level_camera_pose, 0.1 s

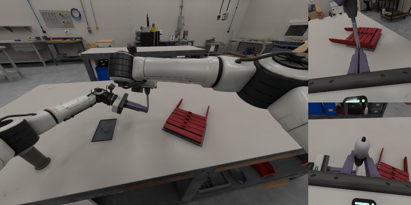R -31 219 455, 17 56 81, 98 0 -20, 30. L -46 361 444, 94 34 -3, -3 0 -100, 2. Base. Camera 447, 0 57 82, 100 0 0
R492555364517556581598500480030 L489590361594534497497500400002 B500500500

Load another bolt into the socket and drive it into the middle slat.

R492556364516556581598501480020 L489590361594534497497500400000
